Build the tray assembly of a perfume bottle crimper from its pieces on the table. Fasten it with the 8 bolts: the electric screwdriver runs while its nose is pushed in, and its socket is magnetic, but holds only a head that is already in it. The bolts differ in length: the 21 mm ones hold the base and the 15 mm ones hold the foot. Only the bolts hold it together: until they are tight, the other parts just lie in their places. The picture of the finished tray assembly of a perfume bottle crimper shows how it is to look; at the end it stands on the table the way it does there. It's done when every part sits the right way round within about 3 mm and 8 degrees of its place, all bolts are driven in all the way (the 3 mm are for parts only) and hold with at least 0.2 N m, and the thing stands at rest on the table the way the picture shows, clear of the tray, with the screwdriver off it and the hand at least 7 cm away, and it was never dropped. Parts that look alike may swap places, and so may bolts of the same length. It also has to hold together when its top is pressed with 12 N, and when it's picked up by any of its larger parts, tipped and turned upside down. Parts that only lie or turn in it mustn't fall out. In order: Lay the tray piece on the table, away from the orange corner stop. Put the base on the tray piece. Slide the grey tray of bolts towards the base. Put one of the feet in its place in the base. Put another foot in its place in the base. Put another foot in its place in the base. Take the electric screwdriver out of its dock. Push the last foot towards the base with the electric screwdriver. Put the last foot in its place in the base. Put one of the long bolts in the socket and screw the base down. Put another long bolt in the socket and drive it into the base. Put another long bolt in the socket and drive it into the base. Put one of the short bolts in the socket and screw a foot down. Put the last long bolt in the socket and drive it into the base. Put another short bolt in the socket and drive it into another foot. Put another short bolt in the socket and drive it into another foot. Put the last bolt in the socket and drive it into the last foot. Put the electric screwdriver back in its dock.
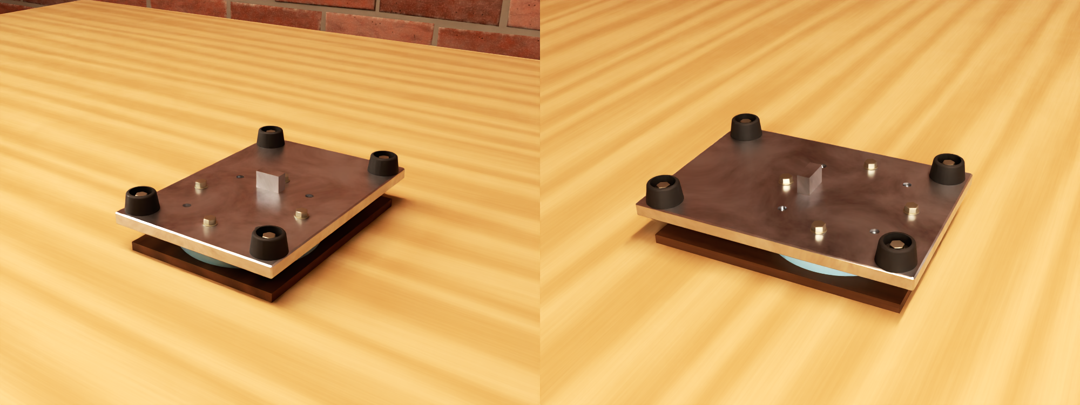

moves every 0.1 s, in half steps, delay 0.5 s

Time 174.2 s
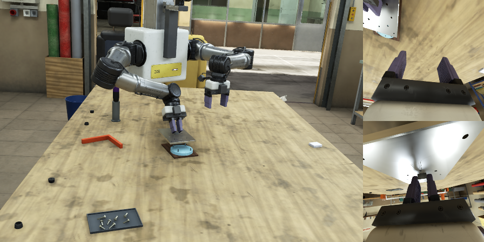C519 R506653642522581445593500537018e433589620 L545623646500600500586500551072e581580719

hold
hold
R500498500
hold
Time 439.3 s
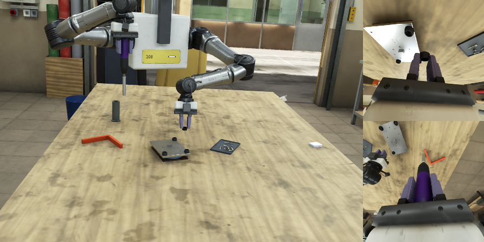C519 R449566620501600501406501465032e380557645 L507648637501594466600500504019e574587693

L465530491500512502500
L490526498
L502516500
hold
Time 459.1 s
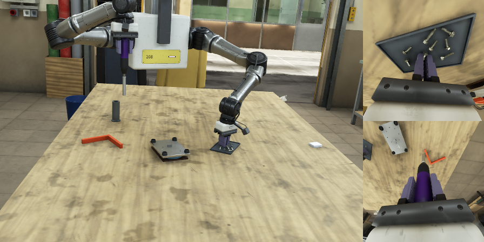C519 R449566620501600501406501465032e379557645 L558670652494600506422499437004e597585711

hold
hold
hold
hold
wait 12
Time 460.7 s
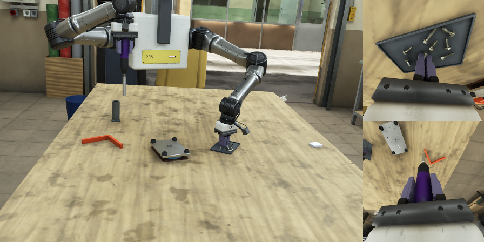C519 R449566620501600501406501465032e379557645 L558670652494600506422499437003e597585711

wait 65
R504502499 L500494498
R513510499e505496497 L499486498
R527522498e512490495 L499468498
R546538497502500499500e520484493 L499446498498502500500
R563552495e532480489 L493440494489512493500
R574556494502500499500e544486482 L485446484475532485500e507456498
R576558492 L475462475466546481500
R578562493 L468476471459550482500
R583556498502500499500 L466484473456552485500
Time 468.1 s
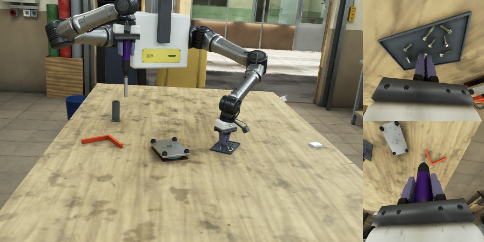C519 R453570620501600501406501465032e382555644 L558665652494600506422499437003e599581712

R593538507 L466482473453552488500
R600522510498500500500e587500482 L466480471452552492500
R600516510 L464482472451552496500
R600514512 L459488473452552503500
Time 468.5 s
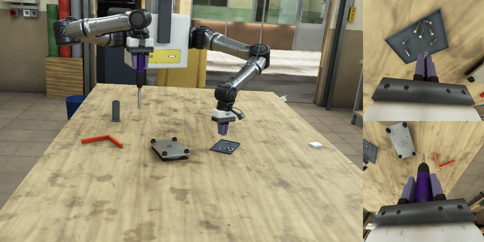C519 R468583618502600503406502465032e393556639 L554655648503599487409498459003e599574711

R599514514 L459496475453552507500
R599512518498500500500 L459502475454552511500
R596504522498500501500 L459506475455552516500
R586500526 L458508477455552522500
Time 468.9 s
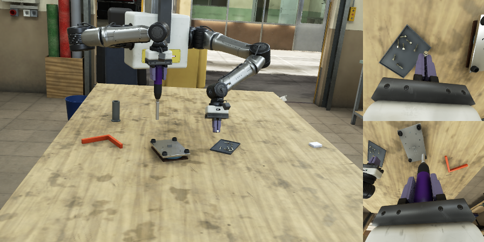C519 R488591619502600503406503465032e411557635 L546651642499589454400498497003e602575714

R573500530498500500500 L457510481459554525500
R552502529 L459510484462552528500
R535504523 L461508484466550531500
R519502513 L468508488470542528500
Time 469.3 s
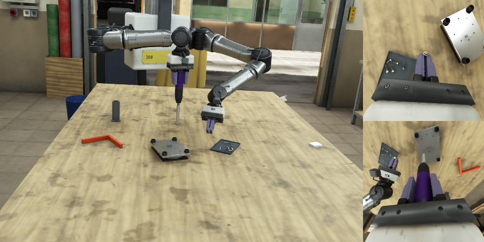C519 R509594623502600502406502465032e431558635 L537650636473568432407498536003e604585719

L477506492480530522500
L489504495489516512500
L495502497495506505500
L500500498
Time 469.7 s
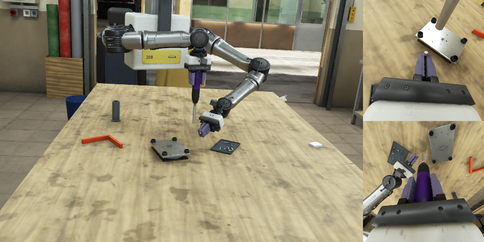C519 R523594629501600501406501465032e443558637 L528651633436539434427498569003e601600723

hold
hold
hold
hold
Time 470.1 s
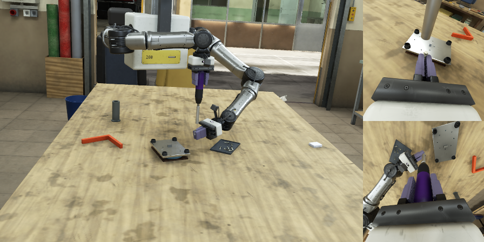C519 R524595630501600501406502465032e443558637 L523652631420522444442499582003e597607722

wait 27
R500502500
R498508501
R495516503
R493524504
R495526505
R497520505
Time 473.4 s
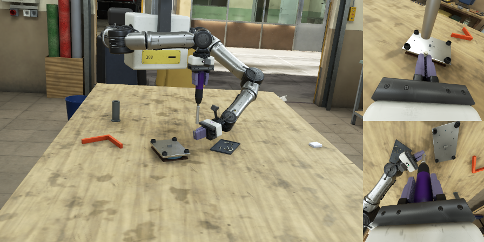C519 R524595630501600501406502465032e443558637 L523652631420522444442499582003e597607722

R497514503
R498508500
R499504498
R501500496
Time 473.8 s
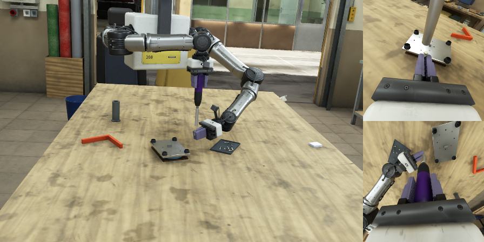C519 R523599631501600501406502465032e442561636 L523652631420522444442499582003e597607722

hold
R502498499 L500498500
R502498500
R501500502
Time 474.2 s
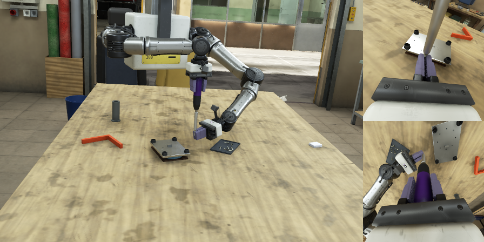C519 R523602631501600501406502465032e441562636 L523652631420522444442499582003e597607722

R501500504
R499500504
R498500501
R496500499
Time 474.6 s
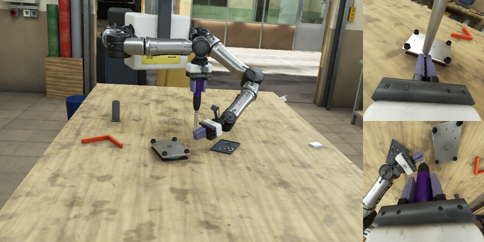C519 R523602631501600501406502465032e442562636 L523652631420522444442499582003e597607722

R497500497
hold
R501500496
hold
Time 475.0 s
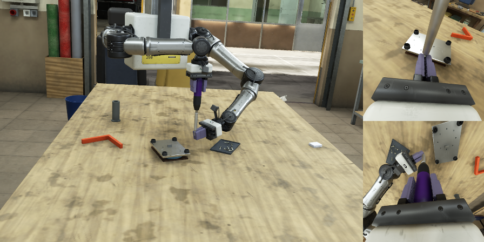C519 R523603632501600501406502465032e442562636 L523652631420522444442499582003e597607722

R500500498500508502500
R500500500498522500500
R500500500498534500500
R500500500500538500500
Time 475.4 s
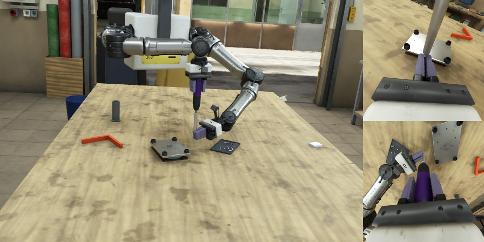C519 R523603631502600501406502465032e441562636 L523652631420522444442499582003e597606722

R502500500500538500500
R502500500500538500500
R500500500500538500500
R500500498500538500500
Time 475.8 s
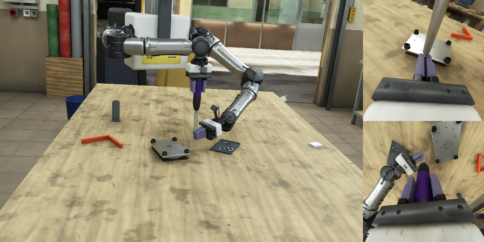C519 R523603631502600501403502475032e441562636 L523652631420522444442499582003e597606722

R500500498500536500500
R500500500498536500500
R500500500498538500500
R500500500500538500500
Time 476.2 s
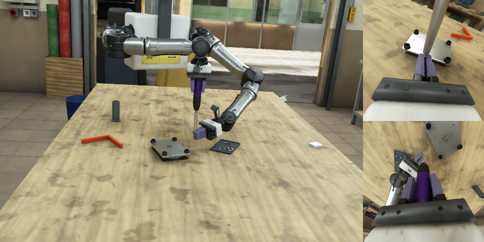C519 R523603631502600501400502503032e441562636 L523652631420522444442499582003e597606722

R500500498500538500500
R500500498498538500500
R500500498498538500500
R500500500498536500500
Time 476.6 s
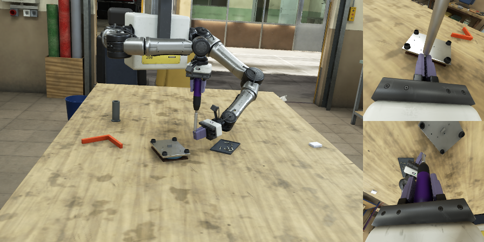C519 R523603632502600501405502530032e441562636 L523652631420522444442499582003e597606722

R500498500498536500500
R500498498498538500500
R500498498498538500500e500492500
R500498498498538500500
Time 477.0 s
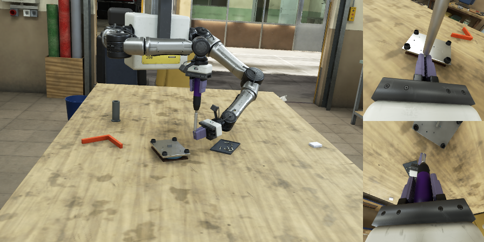C519 R523603632502600501417501556032e441562636 L523652631420522444442499582003e597606722

R500498500498538500500
R500500498500538500500
R500500498500536500500
R500498500498536500500
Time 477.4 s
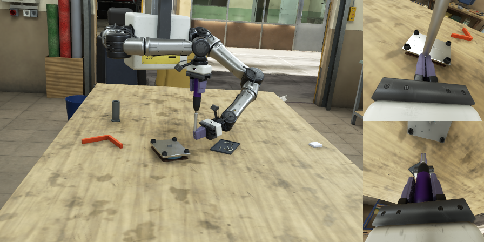C519 R523603632502600500435501576032e441562636 L523652631420522444442499582000e597606722

R502500500498530500500
R502498500498516500500
R500498498
hold
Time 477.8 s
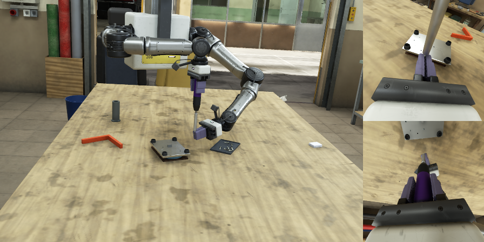C519 R523603632501600500459501591032e441562636 L523652631420522444442499582000e596606722

R500498498500500498500
hold
hold
hold
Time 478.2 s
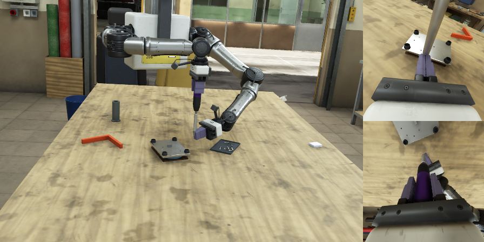C519 R523603632501600499476501597032e442562636 L523652631420522444442499582001e596606722

hold
hold
hold
hold
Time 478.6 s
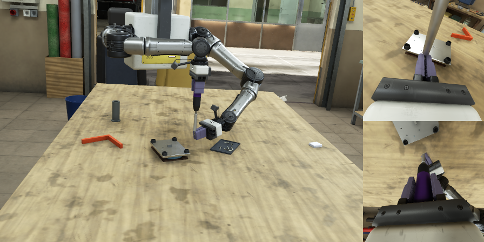C519 R523603632501600500475501597032e442562636 L523652631420522444442499582003e597606722

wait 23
R500500500
R500502500 L500502500500500500514
L500500500500500500510
hold
hold
L500500498
hold
R500498498500498500500
R497496495500490500500
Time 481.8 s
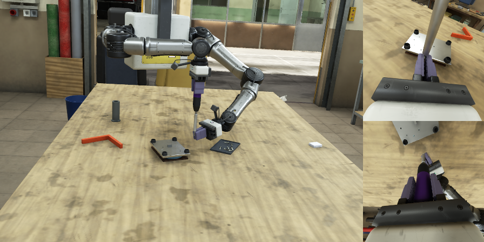C519 R523604632502600499475501597032e441562636 L523652631420522444442499582013e596606722

R493496494500478500500
R484494488500456500500
R478494482500436500500
R474500479500424500500
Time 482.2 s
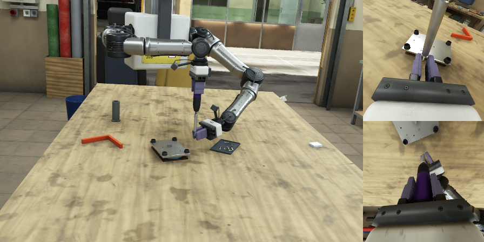C519 R523604632502600499475501597032e441562636 L523652631420522444442499582013e596606722

R474508479500420500500
R476512482500418500500
R475512484500418500500
R475512484500416500500
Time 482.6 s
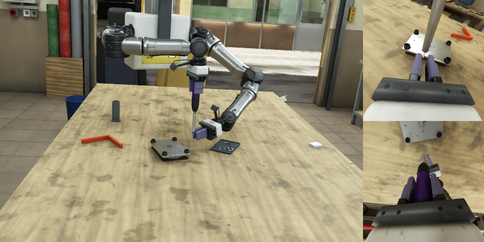C519 R520603629502600500447501585032e438562636 L523652631420522444442499582013e596606722

R476512482500416500500
R478512482500420500500
R480512483500426500500
R483508485500442502500
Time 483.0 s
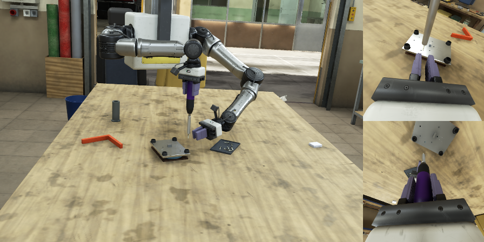C519 R514606625502600500409502541032e433564635 L523652631420522444442499582013e596606722

R488504491500462502500
R495502497500480500500
hold
hold
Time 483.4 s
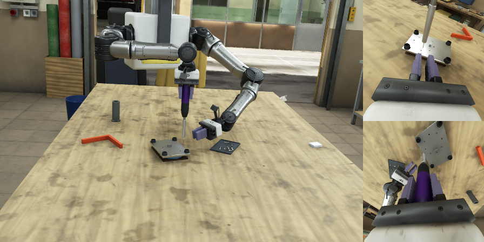C519 R510609621502600501401502483032e429566634 L523652631420522444442499582013e596606722

hold
hold
hold
hold
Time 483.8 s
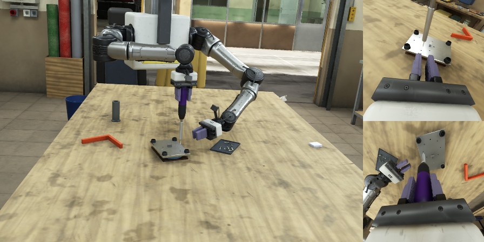C519 R508610620501600501406501465032e428566634 L523652631420522444442499582013e596606722

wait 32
R500500498
R502504499
R502506499
R502506499
R500508498
R500508498
R500508498
R500508500
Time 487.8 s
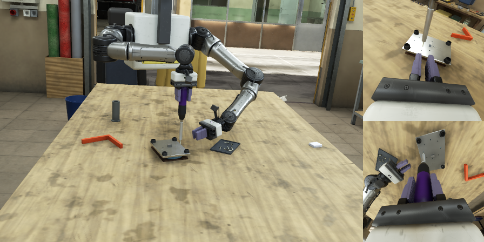C519 R508610620501600501406501466032e428567634 L523652631420522444442499582013e596606722

R500508500
R500506500
R500506500
R500508500
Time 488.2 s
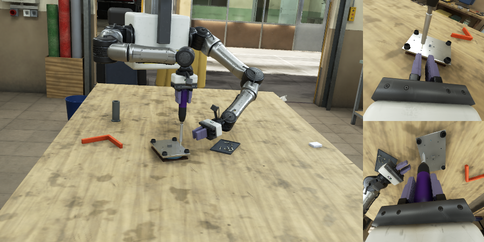C519 R508613620501600501406501466032e428568634 L523652631420522444442499582013e596606722

R500508500
R500508498
R500508498
R500508500
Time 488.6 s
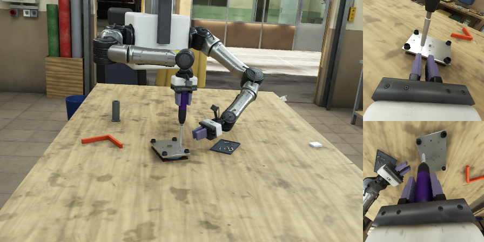C519 R508615620501600501406501466032e428569634 L523652631420522444442499582013e596606722

R500504500
hold
hold
hold
